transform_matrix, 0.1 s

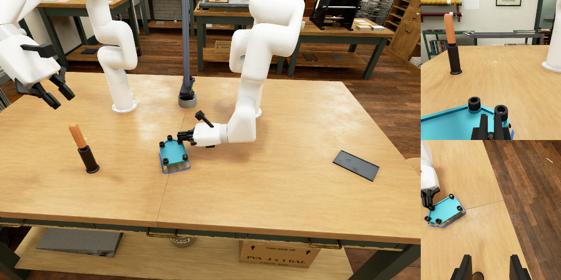R 576 -242 1120, 15 55 -82, 96 -26 0, 40. L 377 42 839, -4 -99 -16, -100 4 0, 6. Camera 1093 190 1427, -76 -5 -64, -7 100 1
right matrix: 0.217 0.965 0.149 0.576 0.789 -0.264 0.555 -0.242 0.575 -0.003 -0.818 1.120; gripper: 0.040
left matrix: -0.011 -0.999 -0.038 0.377 -0.164 0.040 -0.986 0.042 0.986 -0.004 -0.164 0.839; gripper: 0.006

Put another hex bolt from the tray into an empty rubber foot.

left matrix: -0.011 -0.999 -0.038 0.377 -0.165 0.039 -0.986 0.042 0.986 -0.004 -0.165 0.838; gripper: 0.000
